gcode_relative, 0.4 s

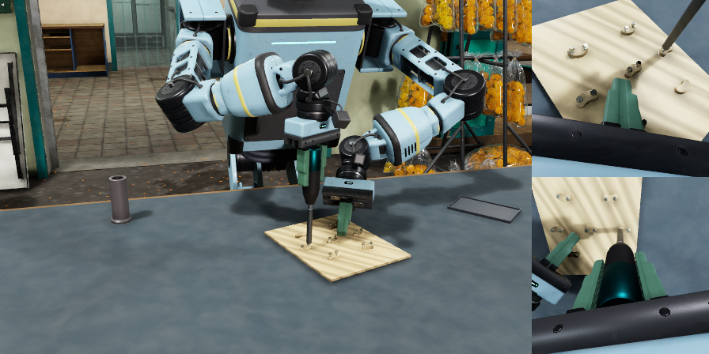R 563 -110 162, 0 -1 -100, 50 -87 1, 35. L 520 -21 22, 72 -41 -56, -50 -87 0, 0. Base. Camera 1534 -445 513, -92 23 -32, 24 97 0

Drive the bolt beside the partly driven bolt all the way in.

T1 G91 G1 X0.0 Y0.0 Z-1.0 A0.0 B0.0 C0.0 S24.9
